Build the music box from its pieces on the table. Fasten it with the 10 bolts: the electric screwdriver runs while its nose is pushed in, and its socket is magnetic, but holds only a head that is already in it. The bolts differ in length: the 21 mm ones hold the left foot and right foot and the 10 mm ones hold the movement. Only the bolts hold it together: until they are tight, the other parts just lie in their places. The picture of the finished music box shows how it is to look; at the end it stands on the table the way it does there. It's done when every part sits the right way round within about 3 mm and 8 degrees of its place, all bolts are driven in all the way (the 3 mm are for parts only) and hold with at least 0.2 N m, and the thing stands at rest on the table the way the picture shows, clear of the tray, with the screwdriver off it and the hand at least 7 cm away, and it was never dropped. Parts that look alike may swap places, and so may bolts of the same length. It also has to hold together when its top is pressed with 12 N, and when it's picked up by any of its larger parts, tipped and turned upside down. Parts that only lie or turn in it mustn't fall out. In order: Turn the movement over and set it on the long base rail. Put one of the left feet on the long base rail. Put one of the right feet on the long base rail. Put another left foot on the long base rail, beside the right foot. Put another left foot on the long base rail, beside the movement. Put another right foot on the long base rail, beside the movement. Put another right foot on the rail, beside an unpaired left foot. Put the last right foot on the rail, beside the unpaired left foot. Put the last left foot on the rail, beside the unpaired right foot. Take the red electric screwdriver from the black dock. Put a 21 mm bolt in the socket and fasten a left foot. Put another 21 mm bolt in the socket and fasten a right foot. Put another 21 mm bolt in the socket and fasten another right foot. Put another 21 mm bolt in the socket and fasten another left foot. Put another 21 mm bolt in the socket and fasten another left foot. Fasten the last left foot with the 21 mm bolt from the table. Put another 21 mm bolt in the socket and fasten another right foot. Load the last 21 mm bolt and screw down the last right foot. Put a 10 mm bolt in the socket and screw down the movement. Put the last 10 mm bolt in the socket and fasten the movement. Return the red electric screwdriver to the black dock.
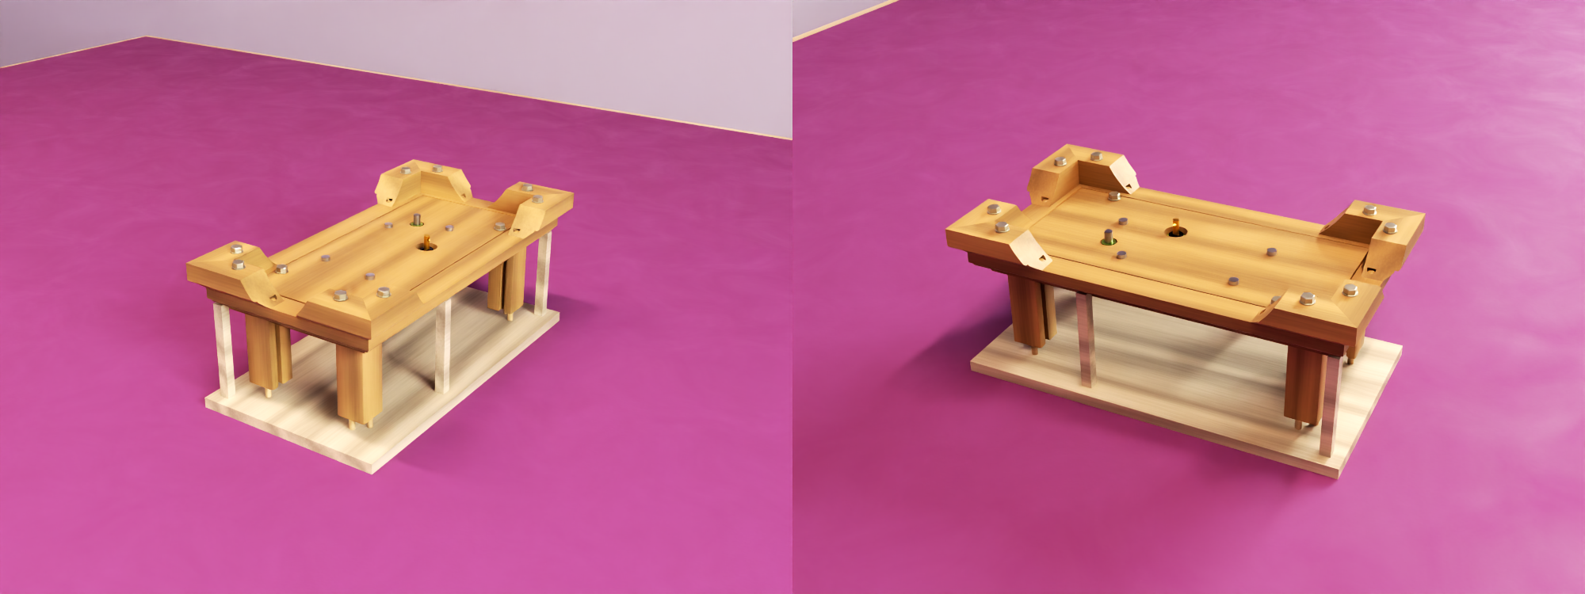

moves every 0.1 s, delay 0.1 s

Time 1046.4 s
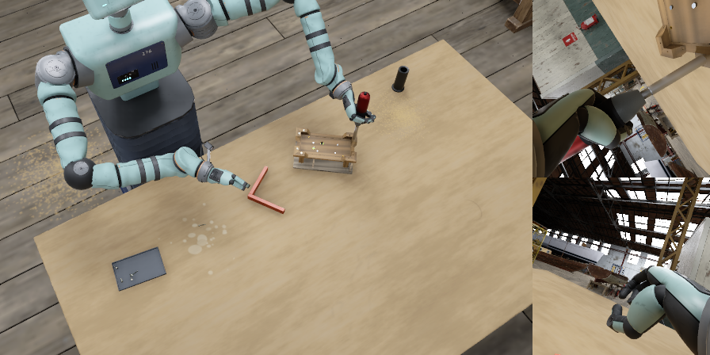C559 R489829438577563493546436438005t514527590i515552592m505536562e376801434 L589821496592531476523506597000t513466602i518461603m504466600e524763580

R481512484506516508500
R480513485506515510500
R479514485506514511500e497501499
R478515488507513512500
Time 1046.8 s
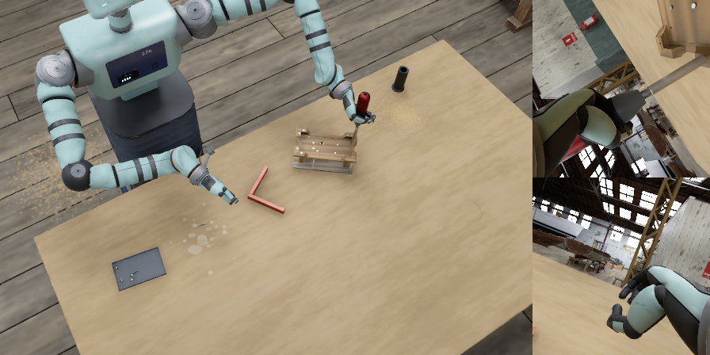C559 R480836431565574482537449423005t514527590i515552592m505536562e373803434 L589821496592531476523506597000t513466602i518461603m504466600e524763580

R478516490507512513500
R477518492507511514500 L498500501t495480491
R476520494507510514500e499502500
R476520496507509515500
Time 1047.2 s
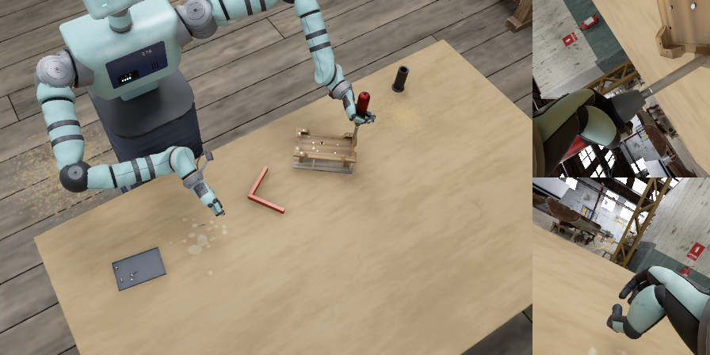C559 R470845426546587482531465412005t514527590i515552592m505536562e371805434 L588821496592531476523507597000t513466602i518461603m504466600e524763580

R476520497508508516500 L499500500
R473522501509506516500
R469524505508505516500
R471524506508504517500e498502501 L498500500
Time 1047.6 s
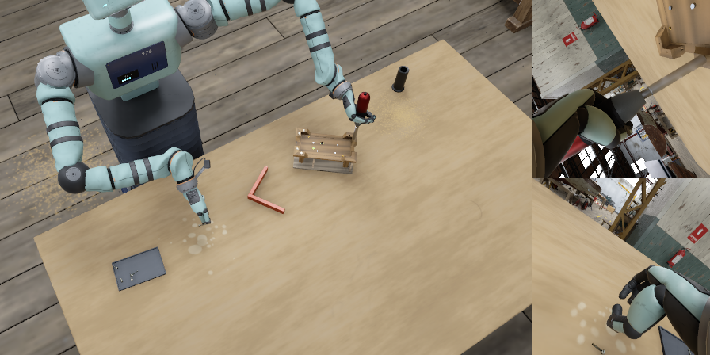C559 R457856426523597489527483405005t514527590i515552592m505536562e370806434 L589822496592531476523507597000t513466602i518461603m505466600e524764580

R478522506509502517500
R488519504507501513500
R495516502504501507500
R498509500502500503500
